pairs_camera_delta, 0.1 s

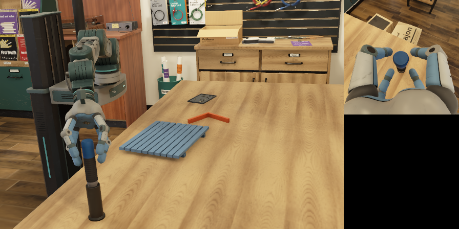R -225 108 1110, 16 89 -42, -76 39 53, 68, tips 0 -44 158, 43 0 158, 0 43 158, -43 0 158. Base. Camera 1400, -5 -94 -32

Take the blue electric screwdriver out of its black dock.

position x=+1 y=+18 z=+6 rotation rx=-0.2 ry=+0.0 rz=+0.0 grip=+1 thumb thumb_x=+0 thumb_y=+0 thumb_z=+0 index index_x=+0 index_y=+0 index_z=+0 middle middle_x=+0 middle_y=+0 middle_z=+0 ring ring_x=-1 ring_y=+0 ring_z=+0 | base forward=+0 left=+0 turn_left=+0.0
